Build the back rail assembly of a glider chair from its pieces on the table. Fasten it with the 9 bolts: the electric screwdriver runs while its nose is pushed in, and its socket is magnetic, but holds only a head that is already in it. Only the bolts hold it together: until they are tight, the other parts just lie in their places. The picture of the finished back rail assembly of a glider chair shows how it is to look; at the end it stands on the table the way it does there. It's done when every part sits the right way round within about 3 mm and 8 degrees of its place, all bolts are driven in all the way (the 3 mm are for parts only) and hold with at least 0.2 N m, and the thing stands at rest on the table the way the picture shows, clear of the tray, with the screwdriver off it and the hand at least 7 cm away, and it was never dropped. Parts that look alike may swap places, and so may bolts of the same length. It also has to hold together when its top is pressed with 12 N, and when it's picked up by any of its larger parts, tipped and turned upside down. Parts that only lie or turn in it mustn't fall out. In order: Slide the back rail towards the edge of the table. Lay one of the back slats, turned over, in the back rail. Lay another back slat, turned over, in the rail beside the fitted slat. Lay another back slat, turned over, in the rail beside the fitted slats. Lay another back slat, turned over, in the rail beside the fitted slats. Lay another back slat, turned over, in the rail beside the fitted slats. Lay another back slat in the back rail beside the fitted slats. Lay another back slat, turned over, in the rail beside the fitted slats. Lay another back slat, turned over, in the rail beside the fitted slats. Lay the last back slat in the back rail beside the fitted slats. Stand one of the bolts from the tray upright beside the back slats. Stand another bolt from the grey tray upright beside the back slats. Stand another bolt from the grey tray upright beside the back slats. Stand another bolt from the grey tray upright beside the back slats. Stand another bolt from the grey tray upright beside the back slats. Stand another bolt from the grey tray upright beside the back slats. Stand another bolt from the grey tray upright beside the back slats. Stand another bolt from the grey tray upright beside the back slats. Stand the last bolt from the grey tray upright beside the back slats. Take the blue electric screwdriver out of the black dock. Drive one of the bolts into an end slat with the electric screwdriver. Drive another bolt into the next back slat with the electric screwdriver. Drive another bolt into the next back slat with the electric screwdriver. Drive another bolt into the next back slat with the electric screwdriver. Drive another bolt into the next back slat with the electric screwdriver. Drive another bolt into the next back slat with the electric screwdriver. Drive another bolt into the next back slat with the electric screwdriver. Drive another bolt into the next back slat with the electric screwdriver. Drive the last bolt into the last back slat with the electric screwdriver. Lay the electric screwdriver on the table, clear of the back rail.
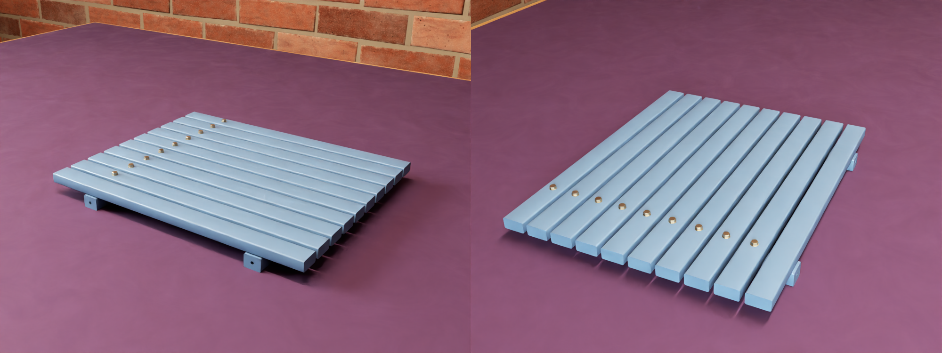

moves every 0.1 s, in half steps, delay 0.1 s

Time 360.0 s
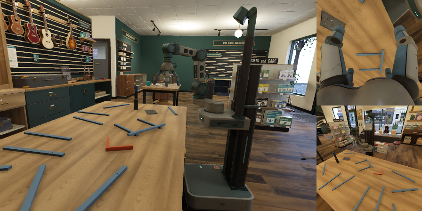C512 R518524577500600500496500400161t500407658i593500658m500593658r407500658e583468603

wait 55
R500494500
R500480500e500480500
R500464500e498462501
R500450500e498448501
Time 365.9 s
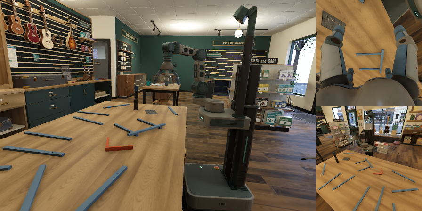C512 R518520577500600500496500400161t500407658i593500658m500593658r407500658e583464603

R500444500e500442500
R500440500e501438502
R500442500e499436503
R500450500e496438505
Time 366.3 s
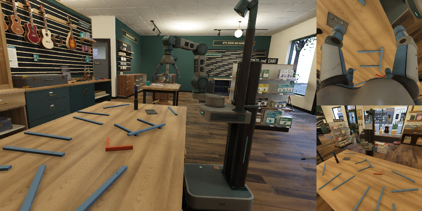C512 R518508577499600500496500400161t500407658i593500658m500593658r407500658e584454603

R500464500e495448503
R500480500e495466503
hold
hold
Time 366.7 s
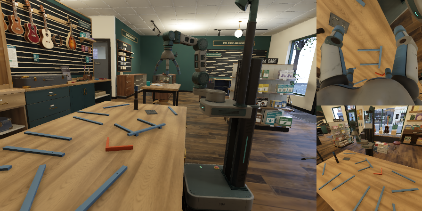C512 R518503577500600500496500400161t500407658i593500658m500593658r407500658e583447603

hold
hold
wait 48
E503500
E521501
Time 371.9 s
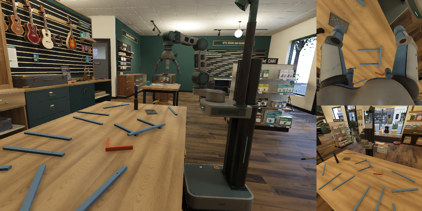C512 R518503577500600500496500400161t500407658i593500658m500593658r407500658e583447603

E552503
E585504
E607505
E610506
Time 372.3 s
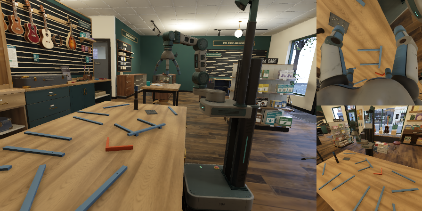C512 R518503577500600500496500400161t500407658i593500658m500593658r407500658e583447603

E595505
E563503
hold
hold
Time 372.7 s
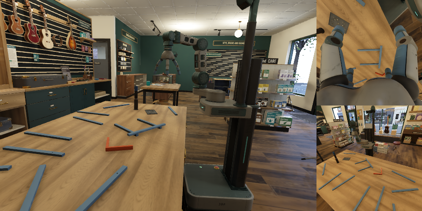C512 R518503577500600500496500400161t500407658i593500658m500593658r407500658e583447603

hold
hold
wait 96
R498502498t500509500i491500500m500491500r509500500
R495508493t500512500i488500500m500488500r512500500e493506507
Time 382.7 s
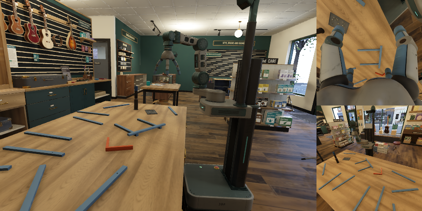C512 R518504577500600500496500400161t500409658i591500658m500591658r409500658e583447603

R492516483t500511500i489500500m500489500r511500500
R492528469t500511499i490500499m500490499r510500499e490524488
R484540455t500511500i490500500m500489500r511500500
R476554444t500511500i489500500m500489500r511500500
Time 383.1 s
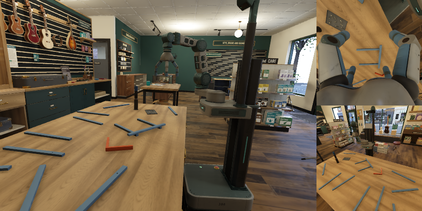C512 R515510570500600499496499400132t500426657i576500658m500576658r424500658e580451602

R472560438t500512500i489500500m500489500r511500500e467520461
R471568431500498502500t500511500i489500500m500489500r511500500
R470572425t500511500i489500500m500489500r511500500e457526458
R476570430t500512500i489500500m500489500r511500500
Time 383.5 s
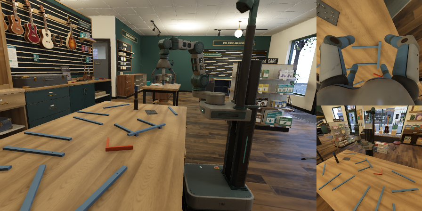C512 R509524556500600500497500400105t500440658i563500658m500563658r437500658e571455593

R478570430t500512500i489500500m500489500r511500500
R474570428t500512500i488500500m500488500r512500500e454528453
R474570426500498500500t500512500i488500500m500488500r512500500
R472570427t500511500i488500500m500488500r512500500e453542449
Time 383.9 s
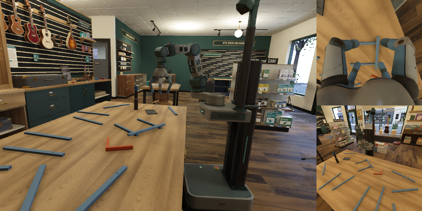C512 R504539541501600500497500400075t500455658i550500658m500549658r450500658e561461583

R470570429t500506500i488500500m500488500r512500500
R472572429t500504500i494500500m500494500r506500500e455544449
R472570427i498500499m500498499r502500499
R474570430t500505499i494500498m500494498r506500498
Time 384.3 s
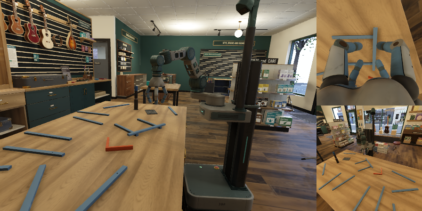C512 R498554526501600500498500400059t500462658i540500658m500540658r460500658e550470571

R472570427498498502500t500500499i497500500m500498500r502500500e459552446
R475560436t500499500
R481550449
R483538461
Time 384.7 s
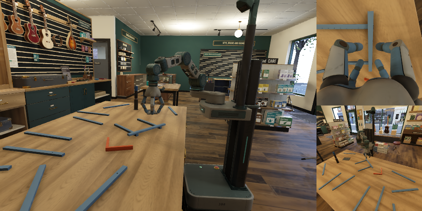C512 R492567512501600500498500400056t500463657i537500658m500538658r462500658e542480559

R489524476
R495512491
hold
hold
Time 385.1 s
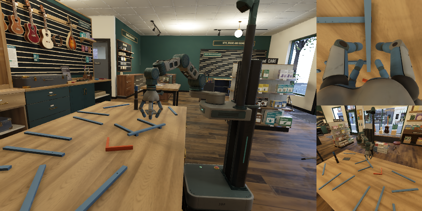C512 R491570509500600500498500400057t500463657i537500658m500538658r462500658e540483557

hold
hold
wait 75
R500502500
R500510498
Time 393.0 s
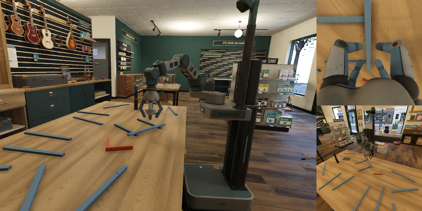C512 R491570509500600499498499400057t500463657i537500658m500538658r462500658e540483557

R497522495
R493536495
R489544494
R489550492
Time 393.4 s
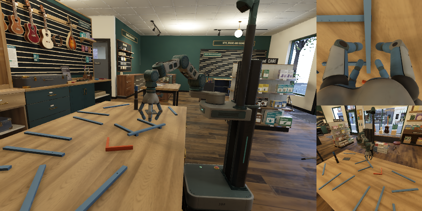C512 R490576508500600500498500400057t500463657i537500658m500538658r462500658e538486555

R491548491
R495544493
R496534497
R498526500
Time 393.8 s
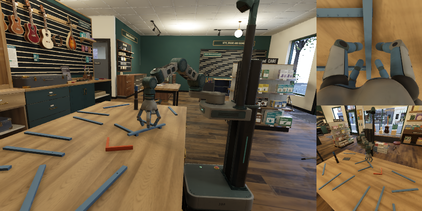C512 R488586506500600500499500400057t500463657i537500658m500538658r462500658e535491552

R498520500
R500518502
R499516504
R500510502
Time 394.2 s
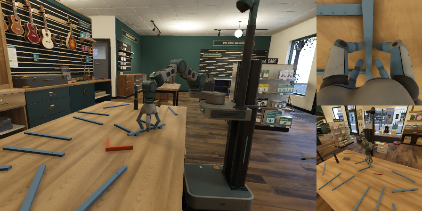C512 R488590507500600500499500400057t500463657i537500658m500538658r462500658e535493551

R500504500
R500502500
hold
hold
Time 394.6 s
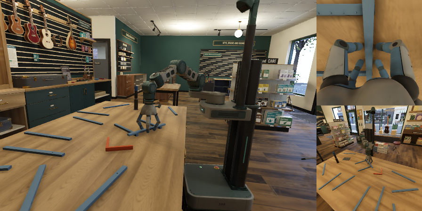C512 R488591507500600499498499400057t500463657i537500658m500538658r462500658e534493551

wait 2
Rt500505500i495500500m500495500r505500500
Ri494500500m500494500r506500500
Rt500505500i494500500m500494500r506500500
Rt500505500i494500500m500494500r506500500
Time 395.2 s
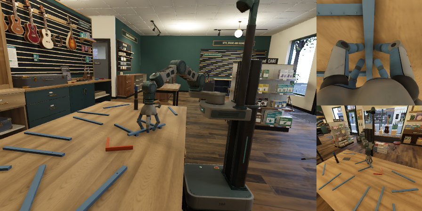C512 R488591507500600499498499400047t500467657i532500658m500533658r467500658e534493551

Rt500505500i494500500m500494500r506500500
Rt500505500i494500500m500494500r506500500
Rt500505500i494500500m500494500r506500500
Rt500499500i499500500m500497500r501500500
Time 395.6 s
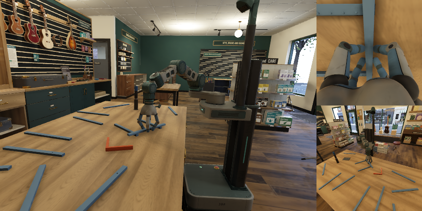C512 R488591507500600499498499400036t500472658i526500658m500527658r473500658e534493551

Rt500506497i490500496m500490496r510500496
Rt500513494i480500490m500480490r520500490
Rt500519491i473500485m500473485r528500485
hold
hold
Rt500516493
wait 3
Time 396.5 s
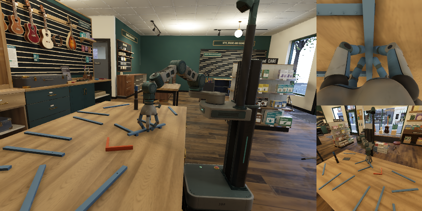C512 R488591507500600499498499400031t500474656i524500657m500524657r475500657e534494551

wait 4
R502498498500498500500
R506496497500496500500
R513496494500494500500
R523496493500490500500
R534498491500486500500e522494501
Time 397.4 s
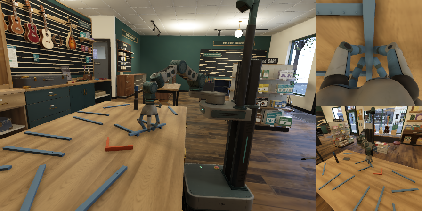C512 R490591506500600500503500400031t500474656i524500657m500524657r475500657e536492551

R542498488500482500500r526499486
R544500486500482500500i476499487r526499486
R545498484500480500500i476499487r526499486
R548500487502480500500i476499487r526499486
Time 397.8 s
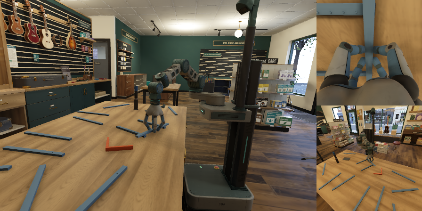C512 R500591503500600499516499401031t500475656i524500657m500524657r475500657e541491550

R548500489500480500500i476499487r526499486
R548498491500480500500i476499487r526499486
R548498491500480500500i476499487r526499486
R548498487500480500500i476499487r526499486
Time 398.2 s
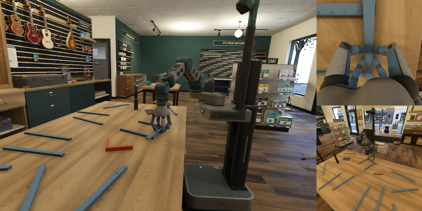C512 R510591500499600499530500405031t500475656i524500657m500524657r475500657e547488550

R546498488500480500500i476499487r526499486
R546500490500478500500i476499487m499476487r526499486e525496497
R546498490500478500500i476499487m499476487r526499486
R546498488500478500500i476499487m499476487r526499486
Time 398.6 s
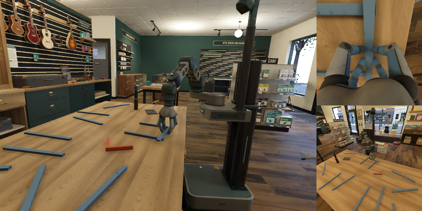C512 R520591498499600499545500410030t500475656i524500657m500524657r475500657e552486549

R540498487500480500500i476499487m499476487r526499486
R536498491500482498500i476499487m499476487r526499486
R527496494500488498500i476499487m499476487r526499486
R517498496500492500500i476499487m499476487r526499486
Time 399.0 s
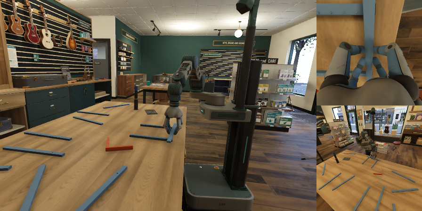C512 R527591496500600500555500417030t500475656i524500657m500524657r475500657e555484548

R508498497i476499487m499476487r526499486
Ri476499487m499476487r526499486
Ri476499487m499476487r526499486
Ri476499487m499476487r526499486
Ri476499487m499476487r526499486
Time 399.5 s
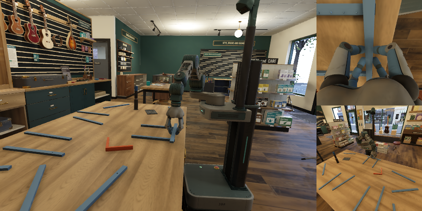C512 R528591496500600499557500418033t500474657i525500657m500525657r474500657e556484548

Ri476499487m499476487r526499486
Rt500509496i485499493m499485493r516499492
Rt500502499i497500499m500497499r503500499
Rt500498500i502500500m500502500r498500500
Rt500497500i504500500m500504500r496500500
Rt500492500i509500500m500509500r492500500
Rt500489500i513500500m500512500r489500500
Rt500492501i510500500r492500500
Rt500497501i505500500m500505500r496500500
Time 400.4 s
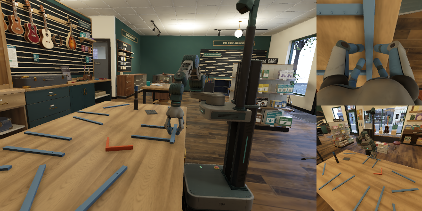C512 R528591496500600499557500418053t500464657i535500657m500535657r465500657e556484548

Rm500501500
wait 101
R500496500
R500488500
R499474506500504500500
